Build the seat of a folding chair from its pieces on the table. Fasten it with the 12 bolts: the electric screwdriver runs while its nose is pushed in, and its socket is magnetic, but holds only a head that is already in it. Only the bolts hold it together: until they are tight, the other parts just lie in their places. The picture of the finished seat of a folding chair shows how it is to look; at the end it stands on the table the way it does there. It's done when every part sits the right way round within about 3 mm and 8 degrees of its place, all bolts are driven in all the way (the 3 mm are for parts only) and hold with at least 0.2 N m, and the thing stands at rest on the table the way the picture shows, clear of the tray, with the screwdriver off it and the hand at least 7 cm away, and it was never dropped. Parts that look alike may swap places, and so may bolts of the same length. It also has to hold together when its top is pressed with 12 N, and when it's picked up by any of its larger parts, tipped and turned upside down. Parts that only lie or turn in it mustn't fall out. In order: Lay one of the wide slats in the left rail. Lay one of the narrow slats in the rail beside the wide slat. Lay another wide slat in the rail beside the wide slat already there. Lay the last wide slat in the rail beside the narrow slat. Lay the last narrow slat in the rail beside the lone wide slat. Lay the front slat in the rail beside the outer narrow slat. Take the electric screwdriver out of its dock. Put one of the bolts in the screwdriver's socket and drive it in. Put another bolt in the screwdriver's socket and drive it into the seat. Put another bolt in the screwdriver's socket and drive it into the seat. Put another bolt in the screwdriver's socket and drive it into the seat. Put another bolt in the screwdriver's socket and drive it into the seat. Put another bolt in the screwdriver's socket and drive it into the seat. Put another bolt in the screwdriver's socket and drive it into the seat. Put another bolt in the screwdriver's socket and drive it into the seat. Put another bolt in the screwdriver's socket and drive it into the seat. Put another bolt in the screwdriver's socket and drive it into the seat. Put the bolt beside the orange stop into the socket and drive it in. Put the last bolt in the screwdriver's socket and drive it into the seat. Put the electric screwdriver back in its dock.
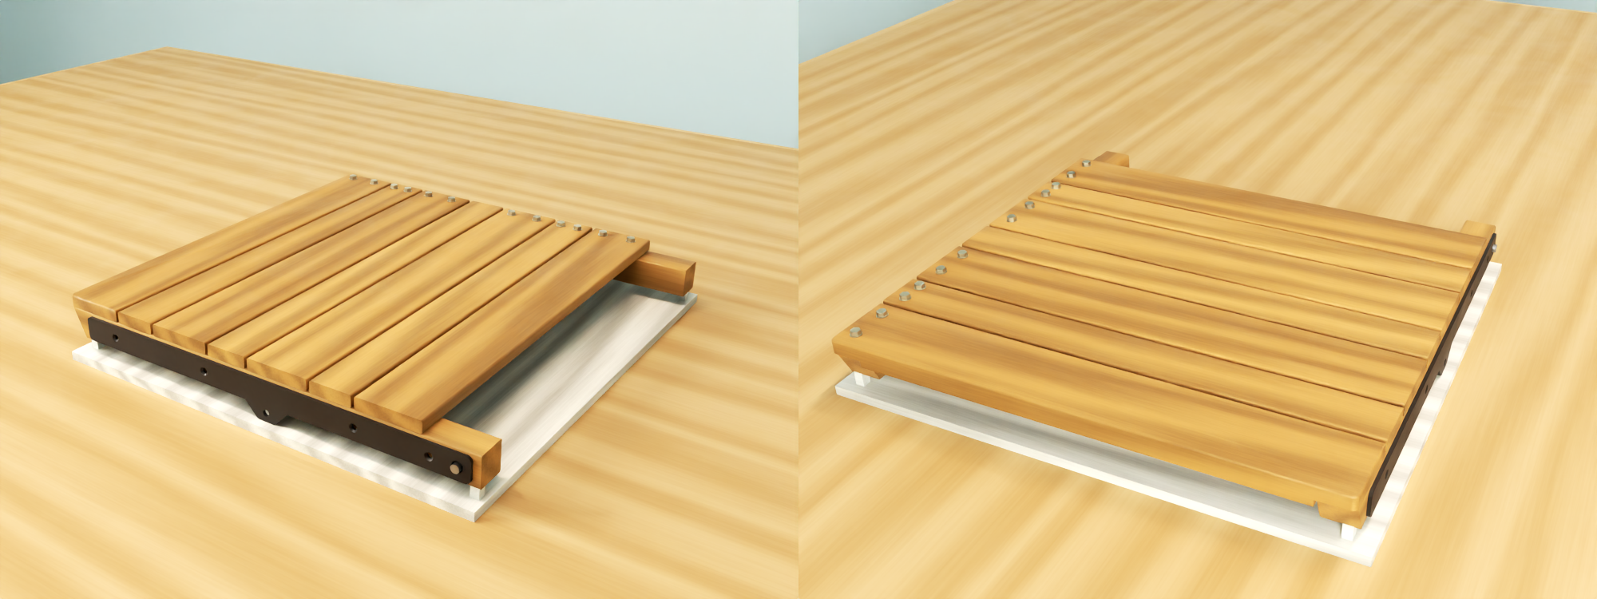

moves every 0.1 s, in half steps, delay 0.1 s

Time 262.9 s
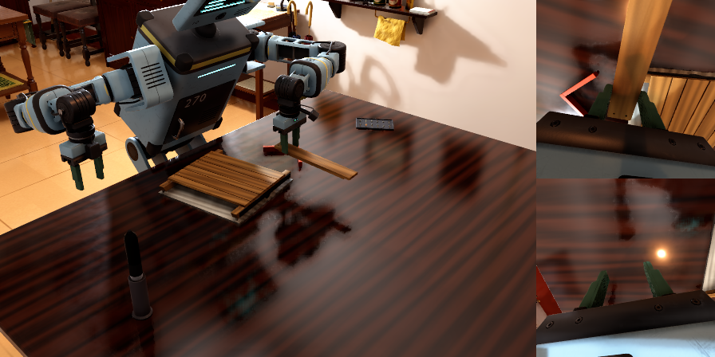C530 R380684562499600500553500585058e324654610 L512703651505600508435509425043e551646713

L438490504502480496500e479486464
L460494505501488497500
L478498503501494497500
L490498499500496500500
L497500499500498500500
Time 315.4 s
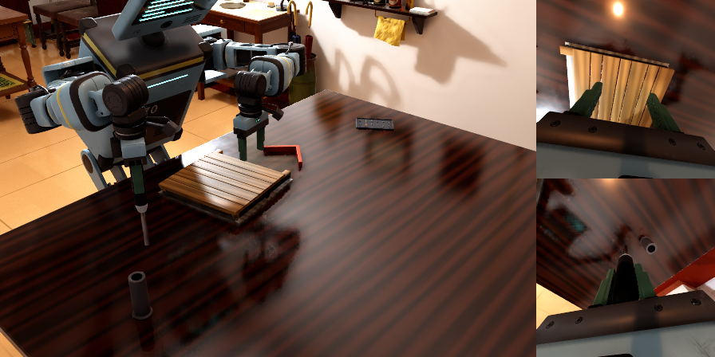C530 R425657514501600500529500404029e363627551 L485689615501600500443501418074e515639684

B483533493
B482535493
B482536493
B482537493
B481538493
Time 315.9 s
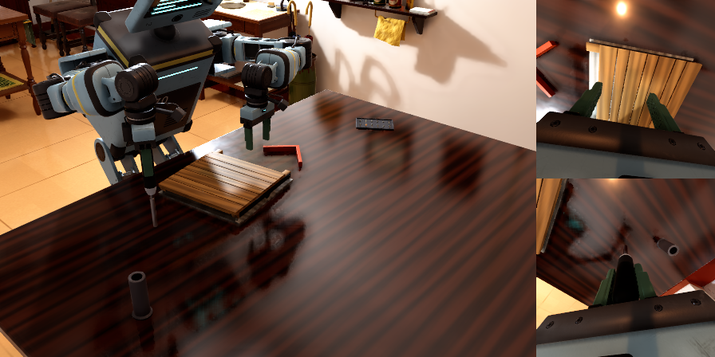C530 R427657533501600500526500404029e365627571 L489689633501600500441501420074e521639701

B480539493
B480539493
B480539493
B480540492
B480540492
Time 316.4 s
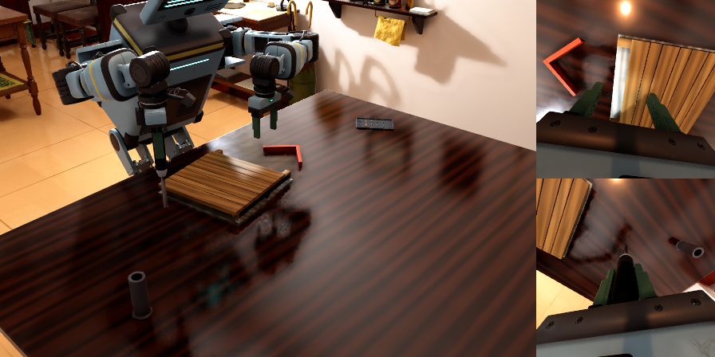C530 R429657555501600500524500403029e369627594 L494689653501600500439501421074e528639720

B480540492
B480540493
B480540493
B481539493
B481538493
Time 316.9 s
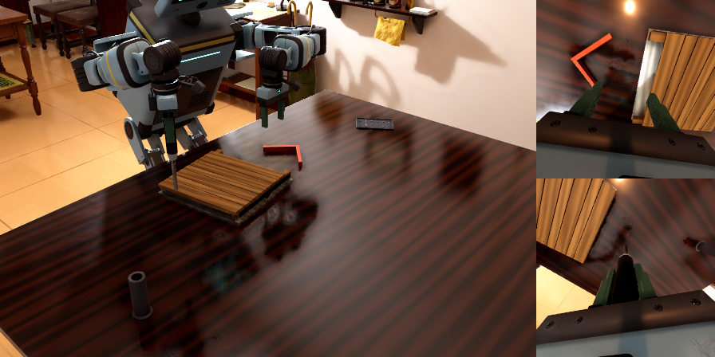C530 R433657577501600500521500402029e374627618 L500689673501600500436501423074e536639739

B482537493
B482536493
B483535493
B483533494
B484531494
